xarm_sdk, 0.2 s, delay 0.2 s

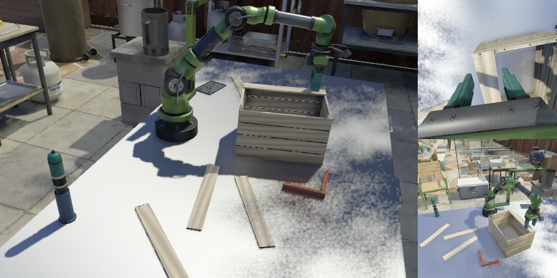R 485 181 215, 0 0 -100, 20 -98 0, 56. Camera 542 -1176 745, -28 81 -51, 94 34 3
arm.set_servo_cartesian([485.2, 181.3, 215.4, -179.9, -0.1, 11.4])
arm.set_gripper_position(511)

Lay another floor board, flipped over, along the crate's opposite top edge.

arm.set_servo_cartesian([481.6, 189.7, 232.9, -179.8, -0.1, 17.6])
arm.set_gripper_position(538)
